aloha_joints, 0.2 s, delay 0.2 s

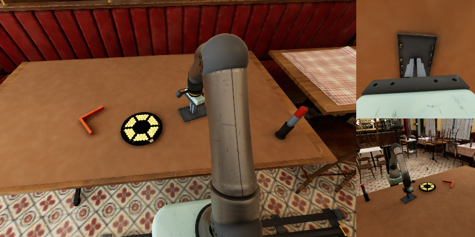R joints -4 37 -6 98 5 45 62, 579 -7 21, 0 0 -100, 92 39 0, 7. Torso joints 405. Base. Camera 9 141 652, 63 -7 -77, -12 -99 0
[-0.069, 0.652, -0.110, 1.717, 0.095, 0.779, 1.086, 0.06, 0.405, 0.000, 0.000, 0.000]

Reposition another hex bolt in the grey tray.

[-0.119, 0.570, -0.146, 1.843, 0.118, 0.737, 1.208, 0.07, 0.405, 0.000, 0.000, 0.000]
